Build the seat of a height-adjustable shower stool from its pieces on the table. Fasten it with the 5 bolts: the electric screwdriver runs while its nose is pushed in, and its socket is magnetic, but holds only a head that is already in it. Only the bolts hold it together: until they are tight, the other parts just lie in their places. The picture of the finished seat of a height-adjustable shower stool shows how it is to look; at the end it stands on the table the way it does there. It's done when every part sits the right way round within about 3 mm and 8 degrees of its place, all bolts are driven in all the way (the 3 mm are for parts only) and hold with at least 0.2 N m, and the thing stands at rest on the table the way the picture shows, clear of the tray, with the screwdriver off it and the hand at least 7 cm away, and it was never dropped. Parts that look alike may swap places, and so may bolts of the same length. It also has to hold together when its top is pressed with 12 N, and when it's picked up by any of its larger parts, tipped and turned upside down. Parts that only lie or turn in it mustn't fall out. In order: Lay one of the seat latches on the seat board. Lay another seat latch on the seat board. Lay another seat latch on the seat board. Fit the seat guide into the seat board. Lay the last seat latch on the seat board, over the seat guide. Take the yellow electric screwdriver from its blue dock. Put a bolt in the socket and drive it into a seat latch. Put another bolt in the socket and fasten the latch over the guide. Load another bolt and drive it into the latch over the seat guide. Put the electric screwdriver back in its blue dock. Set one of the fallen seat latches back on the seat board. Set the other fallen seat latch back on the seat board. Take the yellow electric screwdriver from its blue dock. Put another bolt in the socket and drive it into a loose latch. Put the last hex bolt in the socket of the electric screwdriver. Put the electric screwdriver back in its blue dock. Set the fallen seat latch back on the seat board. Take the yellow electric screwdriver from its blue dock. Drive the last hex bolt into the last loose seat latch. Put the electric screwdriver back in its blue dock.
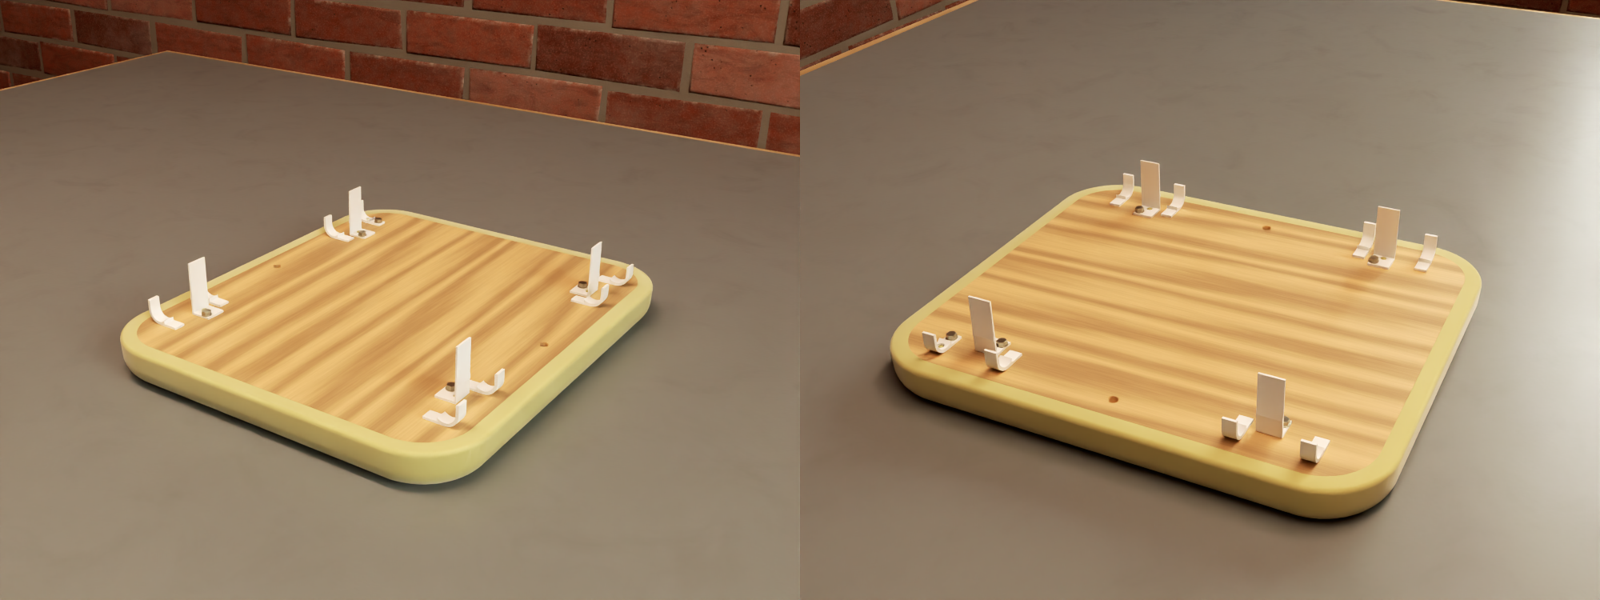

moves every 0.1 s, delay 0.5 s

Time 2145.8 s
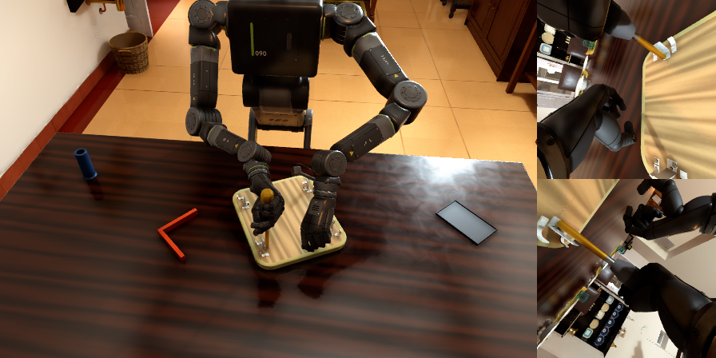C542 R490692413457506410590511457000t516554619i524551624m505541618r490537573l478537571e446693528 L533718423527594479559501581012t517473606i517433608m506457574r490460566l479461560e595657499

hold
R499499501
Rl501502489
hold
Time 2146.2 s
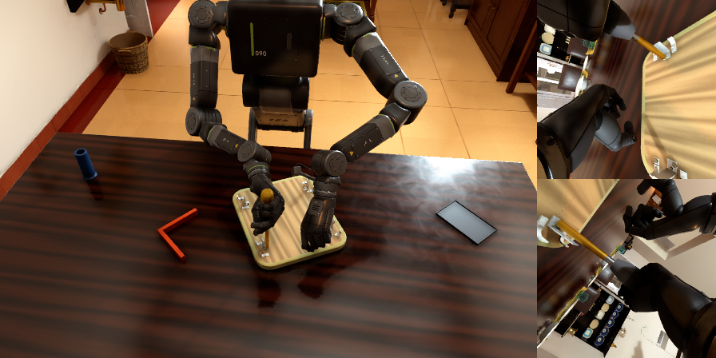C542 R490692413457506410590511457000t516554619i524551624m505541618r490537573l478537571e446693528 L533718423527594479559501581012t517473606i517433608m506457574r490460566l479461560e595657499

hold
hold
hold
R499498501
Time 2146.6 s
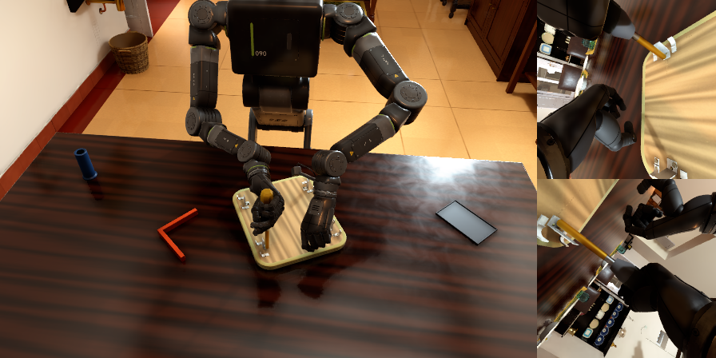C542 R490691413457505410590511457000t516554619i524551624m505541618r490537573l478537571e445693528 L533718423527594479559501581012t517473606i517433608m506457574r490460566l479461560e595657499

hold
R500498501
hold
hold
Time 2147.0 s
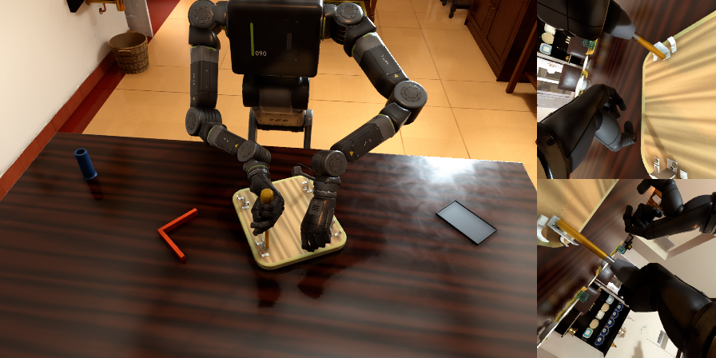C542 R490691413457506410590511457000t516554619i524551624m505541618r490537573l478537570e445693528 L533718423527594479559501581012t517473606i517433608m506457574r490460566l479461560e595657499

hold
hold
hold
hold
hold
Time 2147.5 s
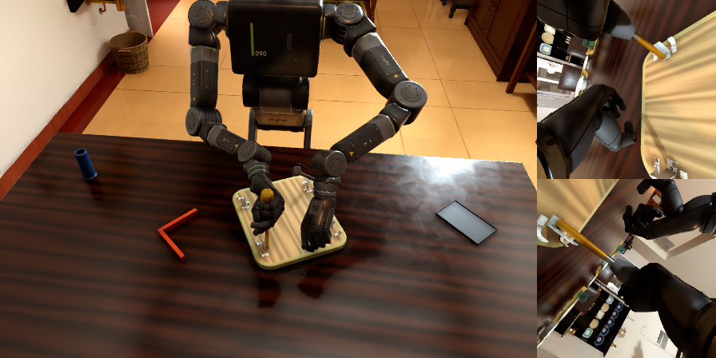C542 R490691413457505410590512457000t516554619i524551624m505541618r490537573l478537570e446693528 L533718423527594479559501581012t517473606i517433608m506457574r490460566l479461560e595657499

hold
R499498502
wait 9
R499495501
R499477501
R500457500
R500464500
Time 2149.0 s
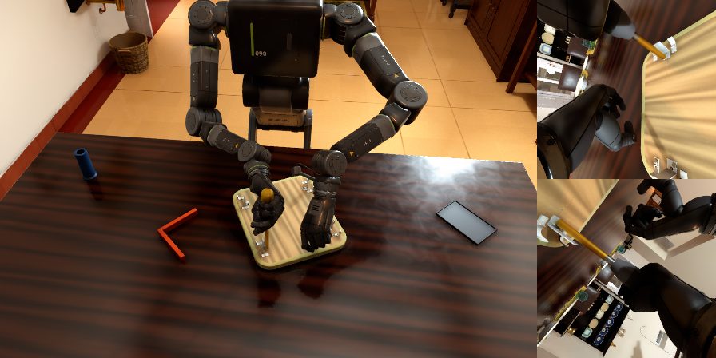C542 R490691413457505410590511457000t516554619i524551624m505541618r490537573l478537570e446693529 L533718423527594479559501581012t517473606i517433608m506457574r490460566l479461560e595657499

R500486501
hold
hold
hold
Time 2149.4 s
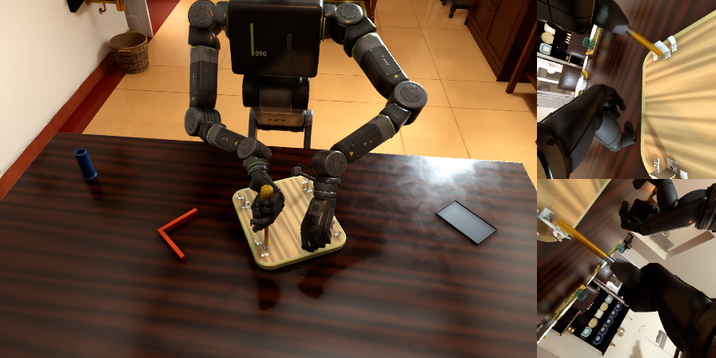C542 R490685413456504410590511457000t516554619i524551624m505541618r490537573l478537570e445692528 L533718423527594479559501581012t517473606i517433608m506457574r490460566l479461560e595657499

hold
hold
hold
hold
hold
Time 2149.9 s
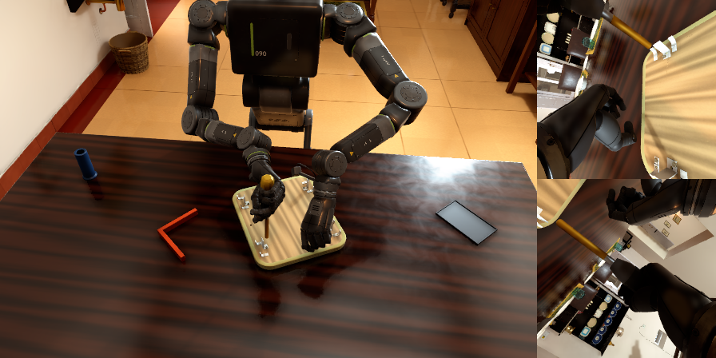C542 R491680413456505410590512457000t516554619i524551624m505541618r490537573l478537570e444689524 L533718423527594479559501581012t517473606i517433608m506457574r490460566l479461560e595657499

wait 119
L499498501
L499490501
L499478501t500501500i500499500
L504466503t500502500i500498500
L510462506i500499500e515480502
L516460509t499505500i499496499
L519462513t500502500i500499500
L521464514t499506500i499495500
L521467513t500502500i500499500
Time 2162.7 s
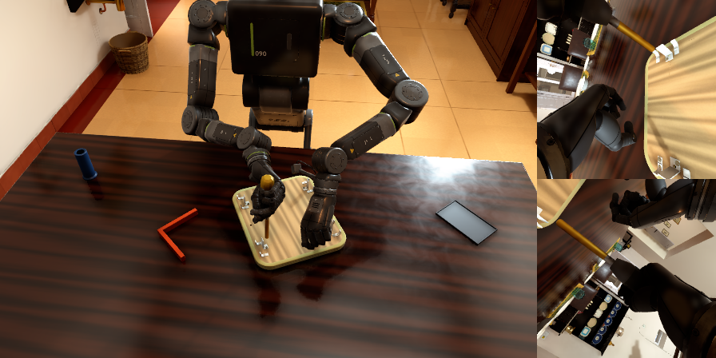C542 R491680413456505410590512457000t516554619i524551624m505541618r490537573l478537570e444689524 L533714423527594479559501581013t517473606i517433608m506457574r490460566l479461560e595656499

L517472511t499506501i499494500
L511480509
L505489506t500503500
L501495503
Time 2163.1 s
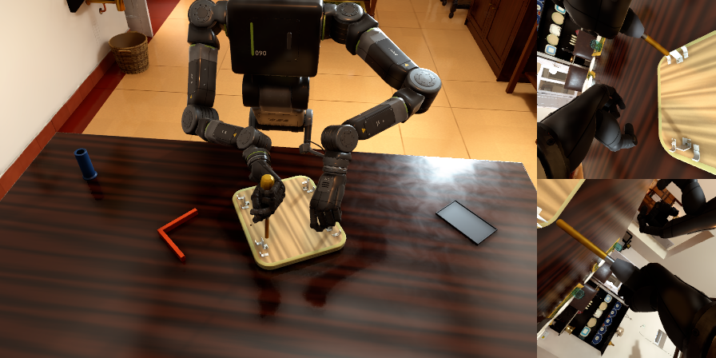C542 R491680413457505410590512457000t516554619i524551624m505541618r490537573l478537570e444689524 L539698426527594479559501581018t517477606i517430607m506457574r490460566l479461560e604648501

hold
hold
hold
hold
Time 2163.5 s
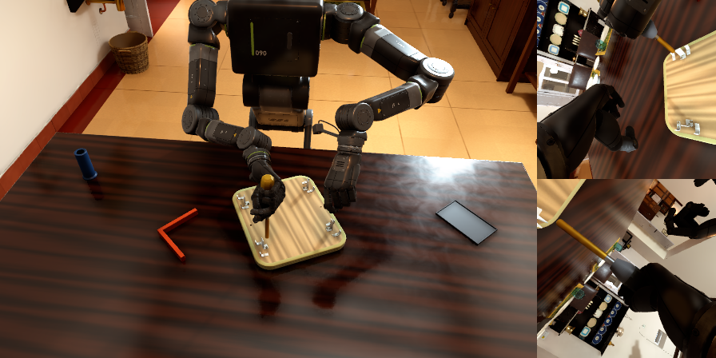C542 R491680413457505410590512457000t516554619i524551624m505541618r490537573l478537570e444689524 L546687431527594479559501581027t516482607i516424608m506457574r490460566l479461560e611643505

hold
hold
hold
hold
hold
L499498501
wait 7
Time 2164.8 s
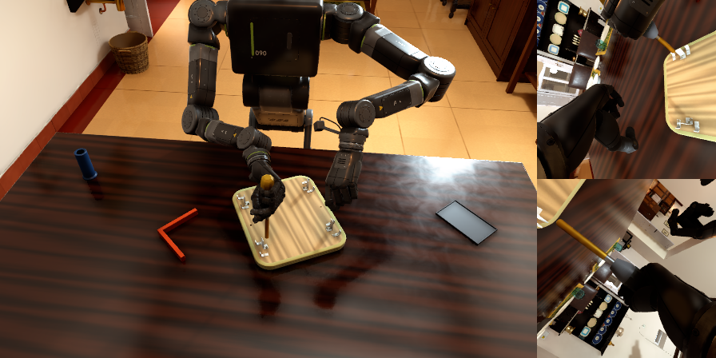C542 R491680413456505410590512457000t516554619i524551624m505541618r490537573l478537570e444689524 L547686431527594479559501581028t516483607i516423608m506457574r490460566l479461560e611642506

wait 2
R497497502501500499500
R487495507504501498500
R475493514506503496500
R464492520509505494500e468498504
R458492523510505493500e460494503
R455492523510505493500e466497508
R454492524510506493500
R456493524510506494500
R457494524509506494500
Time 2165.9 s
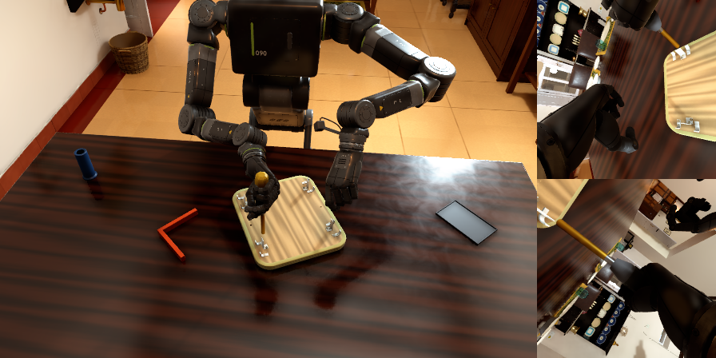C542 R486679416455510411589511456000t516554619i524551624m505541618r490537573l478537570e440689525 L547686431527594479559501581028t516483607i516423608m506457574r490460566l479461560e611642506

R456493524508506494500
R455493524507506494500
R456494524505506495500
R455494524504506496500
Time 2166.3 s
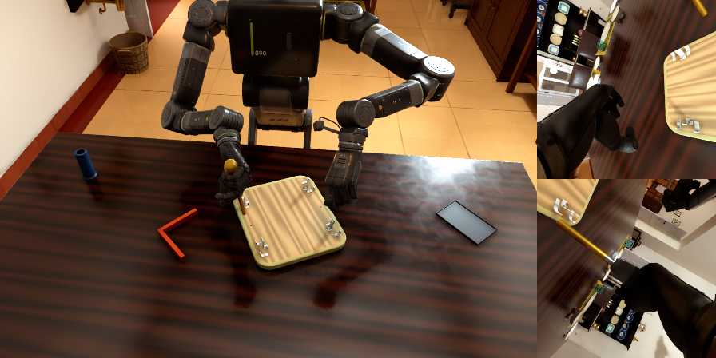C542 R468677425450526417587509451000t516554619i524551624m505541618r490537573l478537570e425688529 L547686431527594479559501581028t516483607i516423608m506457574r490460566l479461560e611642506

R456495524504505496500e475498522
R457494523504505496500
R457493523503506497500
R456491523502506498500
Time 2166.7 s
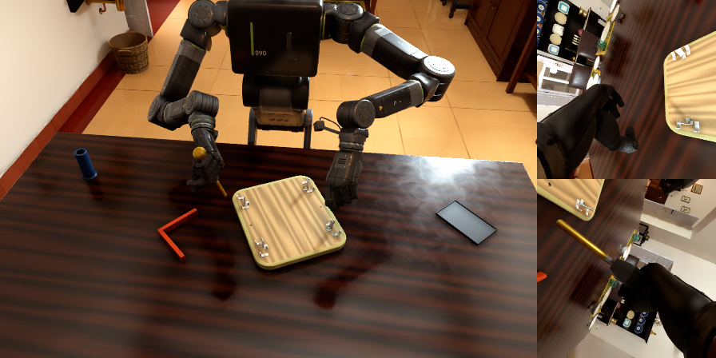C542 R450675436447538424583507445000t516554619i524551624m505541618r490537572l478537570e413688535 L547686431527594479559501581028t516483607i516423608m506457574r490460566l479461560e612642506

R456493524501505499500
R457495523500504499500
R457495523500504500500
R458495523499504501500
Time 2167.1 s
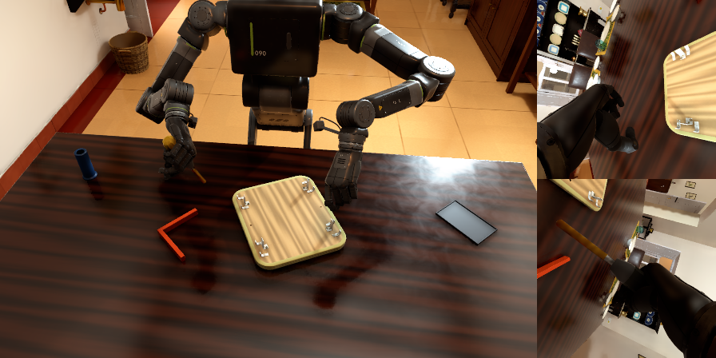C542 R431674446444545430580506440000t516554619i524551624m505541618r490537572l478537570e402686545 L547686431527594479559501581028t516483607i516423608m506457574r490460566l479461560e612643506

R458495524498504501500e482488540
R457495525498504502500
R458495525498503503500
R458496526497503503500e493490542
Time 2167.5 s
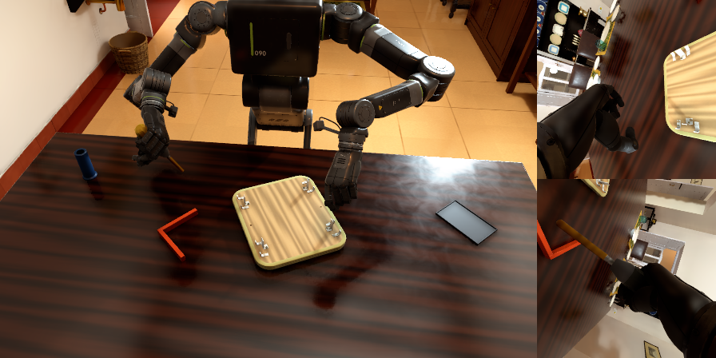C542 R413672455440547435575505434000t516554619i524551624m505541618r490537572l478537570e390682558 L547686431527594479559501581028t516483607i516423608m506457574r490460566l479461560e611643506

R458497525497502504500 L501499501
R458496525497502505500
R457494525496502506500
R457495526496501506500
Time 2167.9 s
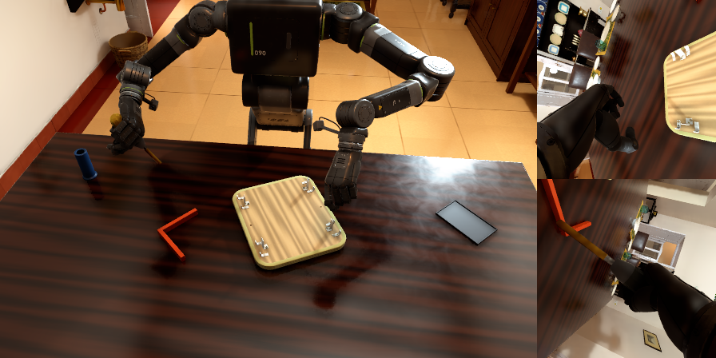C542 R394670465436544437572504431000t516554619i524551624m505541618r490537572l478537570e382676575 L547686431527594479559501581028t516483607i516423608m506457574r490460566l479461560e611642506

R457495525495501507500
R458496523495500507500
R458497524496499507500e506495525
R459497524496499508500
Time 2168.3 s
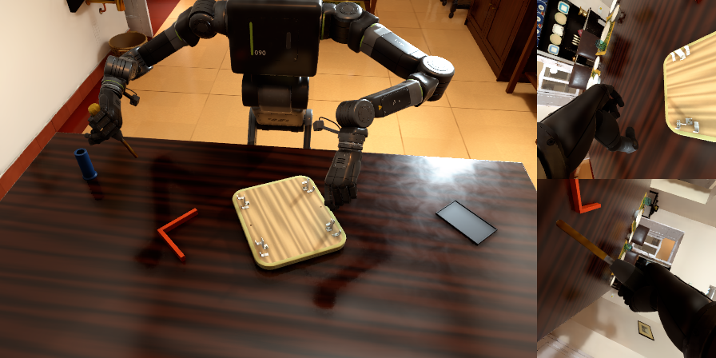C542 R376669476432536436570505429000t516554619i524551624m505541618r490537572l478536570e381673592 L547686431527594479559501581028t516483607i516423608m506457574r490460566l479461560e611642506

R461496523495499509500
R462495522495499508500
R470496517496499506500
R480496511498499505500
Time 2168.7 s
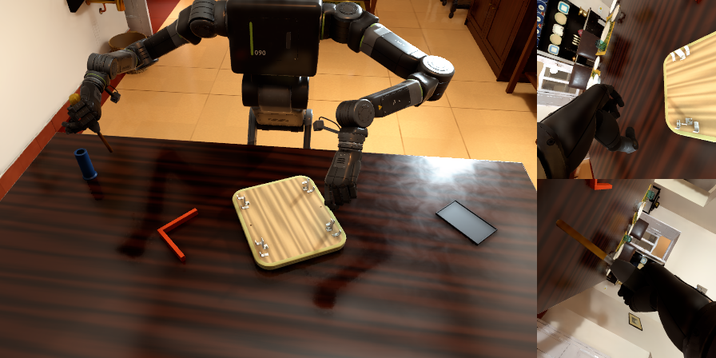C542 R357667486429525434569507428000t516554619i524551624m505541618r490537572l478536570e383671606 L547686431527594479559501581028t516483607i516423608m506457574r490460566l479461560e611642506

R491497505499499503500
hold
hold
hold
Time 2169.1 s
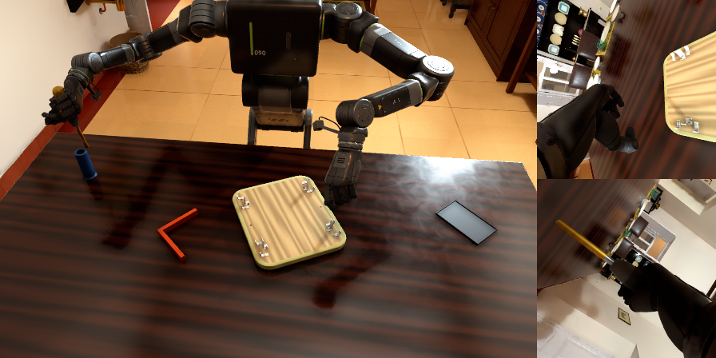C542 R339666496428512432569510429000t516554619i524551624m505541618r490537572l478536570e386669614 L546686431527594479559501581028t516483607i516423608m506457574r490460566l479461560e611642506

hold
hold
hold
hold
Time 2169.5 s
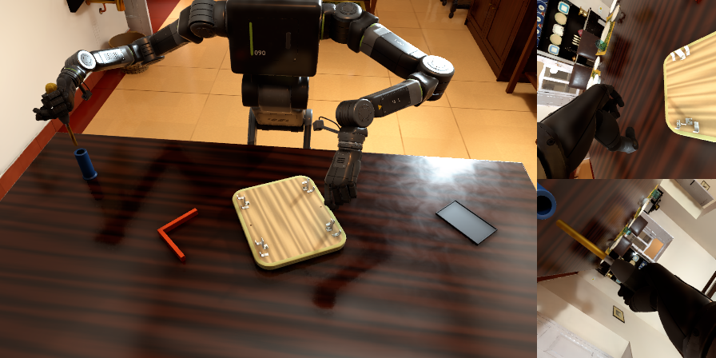C542 R334666499429506430570511429000t516554619i524551624m505541618r490537572l478536570e387672613 L546686431527594479559501581028t516483607i516423608m506457574r490460566l479461560e611642506

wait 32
R503502500
R505509499
R505513498501500500500e503503502
R503511499
R502510500
R501508500
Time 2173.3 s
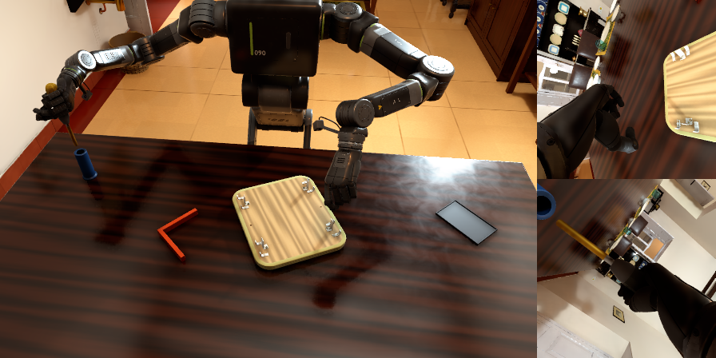C542 R334666499428506430570511429000t516554619i524551624m505541618r490537572l478536570e387672613 L546686431527594479559501581028t516483607i516423608m506457574r490460566l479461560e611642506

R501505500
hold
hold
hold
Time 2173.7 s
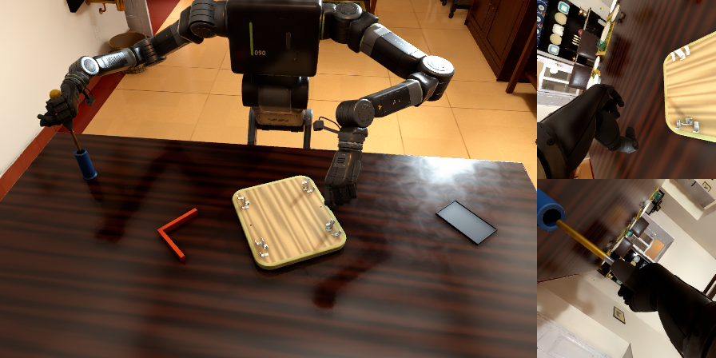C542 R335671498428506430570512429000t516554619i524551624m505541618r490537572l478536570e389674614 L547686431527594479559501581028t516483607i516423608m506457574r490460566l479461560e611643506

hold
hold
R501501500
R501509501
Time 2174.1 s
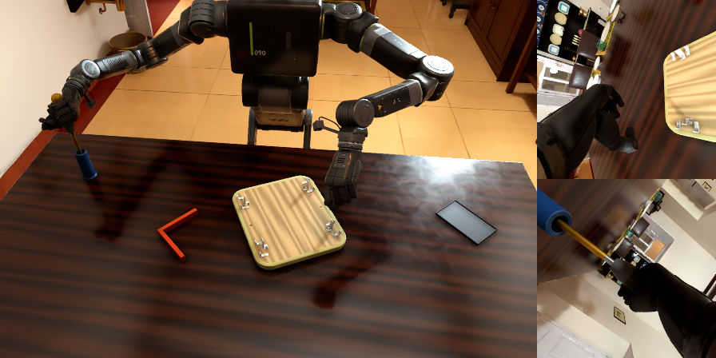C542 R335673498428506430570512429000t516554619i524551624m505541618r490537572l478536570e390675613 L547686431527594479559501581028t516483607i516423608m506457574r490460566l479461560e611643506

R501518501
R501523500
R501525499e508512496
R501525499
R501524499
R501518499
R502514500
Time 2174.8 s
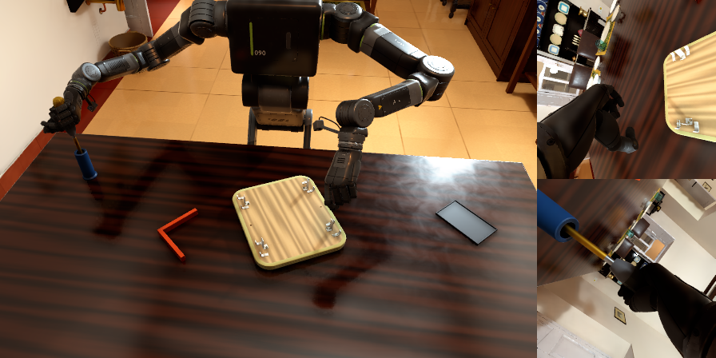C542 R335678498428506430570512429000t516554619i524551624m505541618r490537572l478536570e392678613 L547686431527594479559501581028t516483607i516423608m506457574r490460566l479461560e611643506

R502506501
hold
hold
hold
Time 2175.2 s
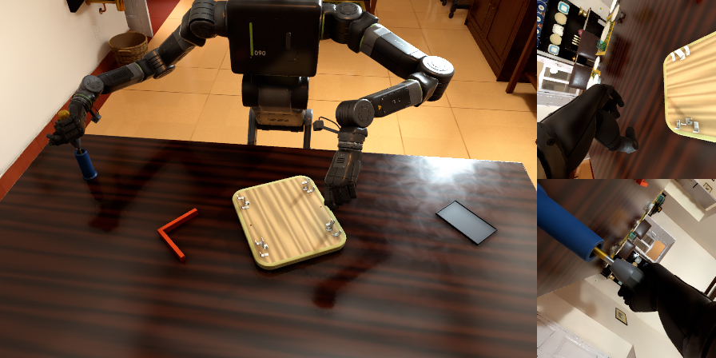C542 R335689498428506430570512429000t516554619i524551624m505541618r490537572l478536570e396684610 L546686431527594479559501581028t516483607i516423608m506457574r490460566l479461560e611643506

hold
hold
R501500500
R500502501
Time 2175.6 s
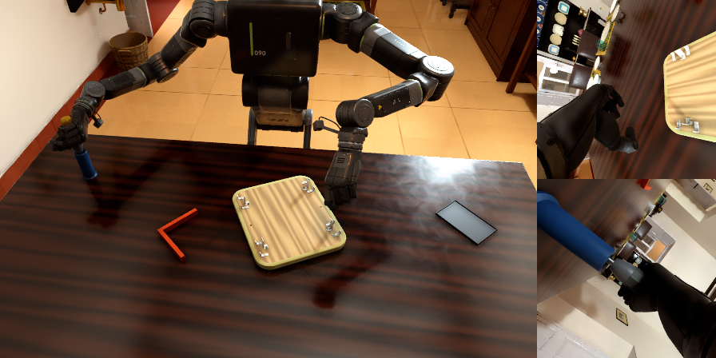C542 R335693498428506430570512429000t516554619i524551624m505541618r490537572l478536570e398687609 L547686431527594479559501581028t516483607i516423608m506457574r490460566l479461560e611643506

R500504501
R501504501
R501504501
R501504501
R501498500
hold
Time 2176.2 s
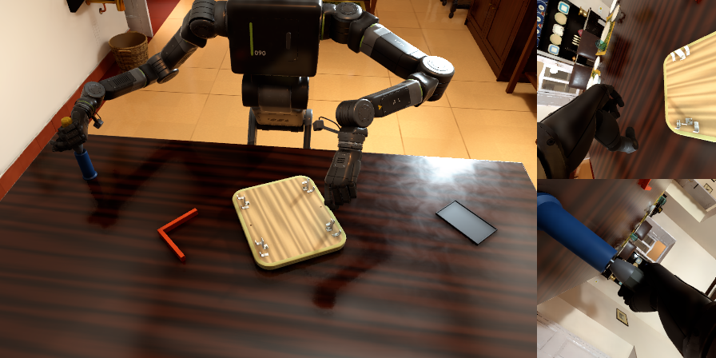C542 R335694498429507430570512429000t516554619i524551624m505541618r490537572l478536570e398687609 L546686431527594479559501581028t516483607i516423608m506457574r490460566l479461560e611643506

hold
hold
hold
hold
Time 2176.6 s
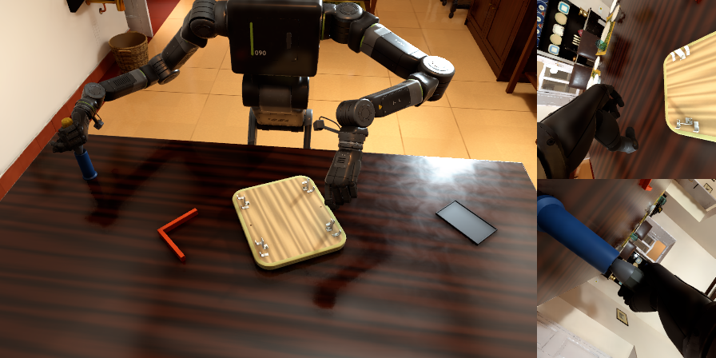C542 R335695498428507430570512429000t516554619i524551624m505541618r490537572l478536570e399688608 L547686431527594479559501581028t516483607i516423608m506457574r490460566l479461560e611643506

hold
R501497500
R501495500
R500495500
R500497498
R500498497
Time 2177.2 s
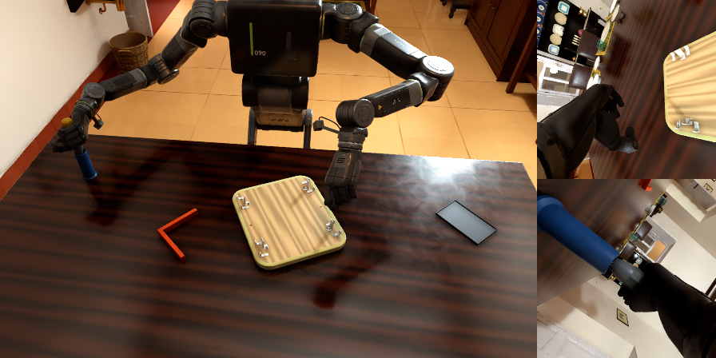C542 R335695498428507430570512429000t516554619i524551624m505541618r490537572l478536570e399688609 L546686431527594479559501581028t516483607i516423608m506457574r490460566l479461560e611643506

hold
hold
hold
hold
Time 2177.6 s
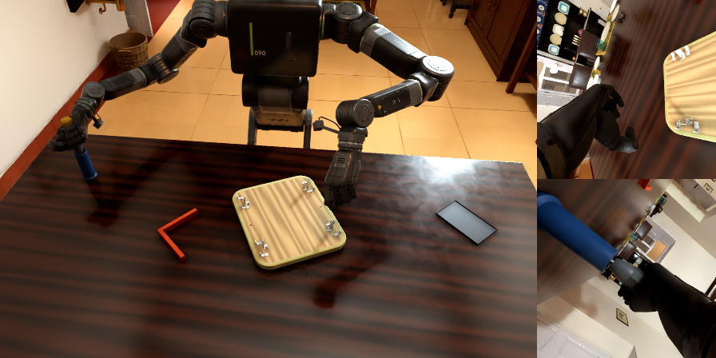C542 R335694498428507430570512429000t516554619i524551624m505541618r490537572l478536570e399687609 L546686431527594479559501581028t516483607i516423608m506457574r490460566l479461560e611643506

hold
R501499500
R501500500
R502502501
R502503501
R502503500
R501498500
R501498500
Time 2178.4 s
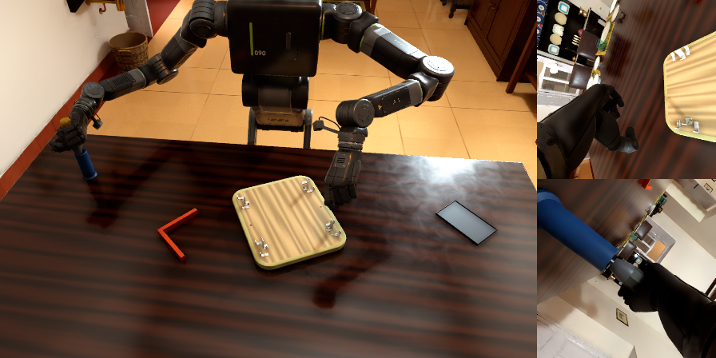C542 R335694497428506430570512429000t516554619i524551624m505541618r490537572l478536570e398687608 L546686431527594479559501581028t516483607i516423608m506457574r490460566l479461560e611643506

hold
hold
hold
hold
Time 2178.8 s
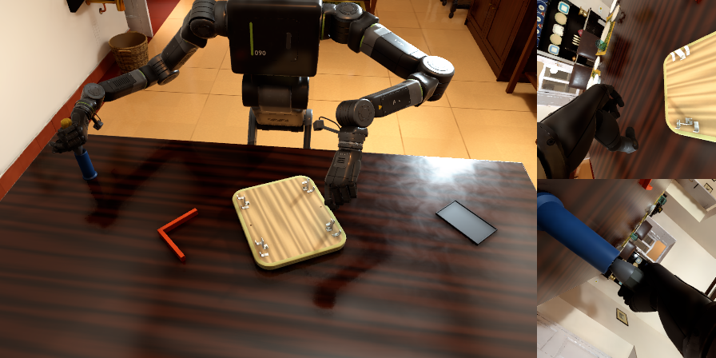C542 R335695497428506430570512429000t516554619i524551624m505541618r490537572l478536570e399688608 L547686431527594479559501581028t516483607i516423608m506457574r490460566l479461560e611643506

hold
R501497500
R501495501
R501494502
R502497504
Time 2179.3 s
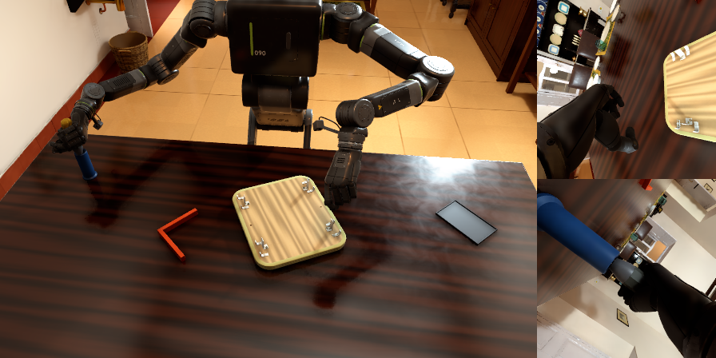C542 R335695497429507430570512429000t516554619i524551624m505541618r490537572l478536570e399688608 L546686431527594479559501581028t516483607i516423608m506457574r490460566l479461560e611643506

R502499504
hold
R501498501
hold
hold
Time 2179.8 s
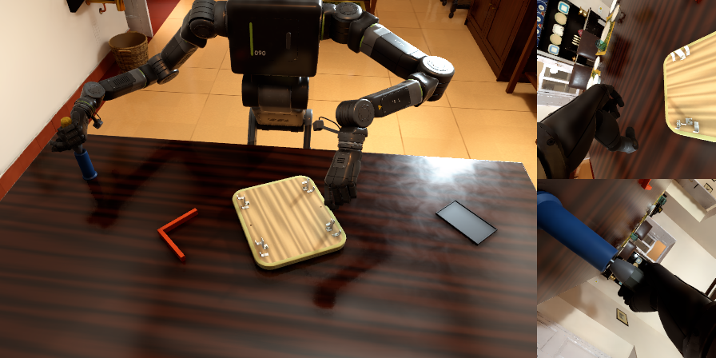C542 R335694498428507430570512429000t516554619i524551624m505541618r490537572l478536570e399687609 L546686431527594479559501581028t516483607i516423608m506457574r490460566l479461560e611643506

hold
R501499500
R501501500
R501503500
R501504500
R501504500
R501503500
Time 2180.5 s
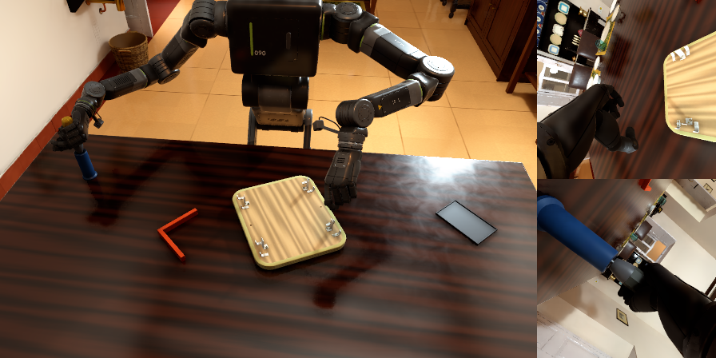C542 R335694499428507430570512429000t516554619i524551624m505541618r490537572l478536570e399688609 L546686431527594479559501581028t516483607i516423608m506457574r490460566l479461560e611643506

R501503500
R501504499
R501503499
R502498500
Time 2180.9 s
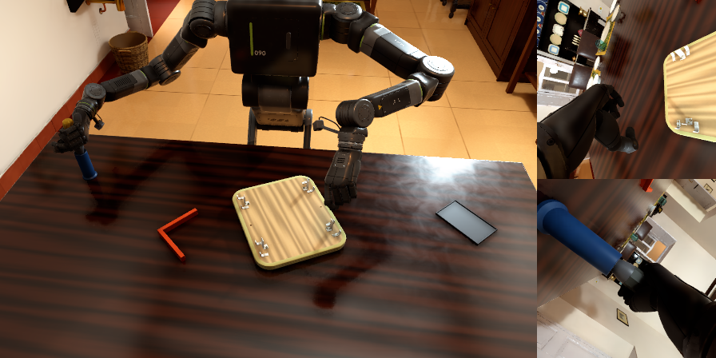C542 R335696499428507430570512429000t516554619i524551624m505541618r490537572l478536570e400689609 L546686431527594479559501581028t516483607i516423608m506457574r490460566l479461560e611643506

hold
R501498499
hold
hold
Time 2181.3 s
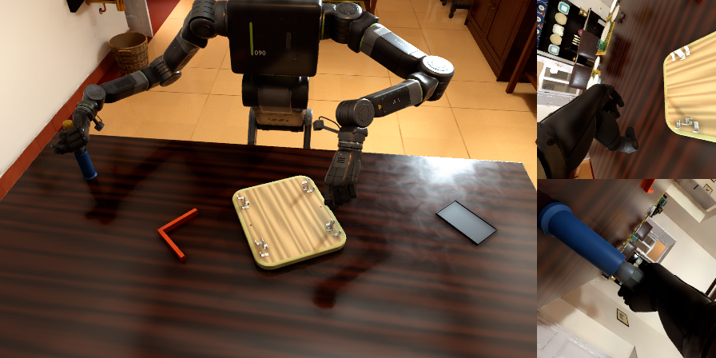C542 R335697499429507430570512430000t516554619i524551624m505541618r490537572l478536570e401690608 L547686432527594479559501581028t516483607i516423608m506457574r490460566l479461560e611643506

hold
Rt512524484i494480489m499495497r500501495l501502492
Rt511521486i495482491
Rt508507497i498497499m501506503r500501499l501501493
Rt501473508i499526505m501529510r499503519l501500506
